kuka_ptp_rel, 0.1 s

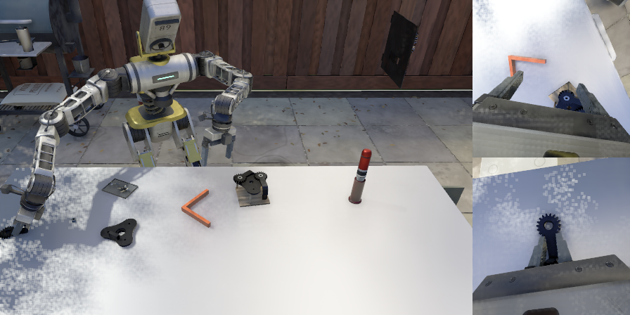R joints 72 60 -82 45 -126 84 100, 434 -678 778, -20 -54 -81, -94 34 0, 20. L joints 92 7 -81 54 -88 90 -120, 562 4 904, 3 -18 -98, -21 96 -18, 105. Torso joints 298. Base. Camera 1546 -490 1685, -70 41 -58, 50 86 1

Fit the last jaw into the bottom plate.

R: PTP_REL {A1 1.17, A2 0.91, A3 0.46, A4 1.95, A5 0.31, A6 2.08, A7 0.01}
R: GRIP(0.5)
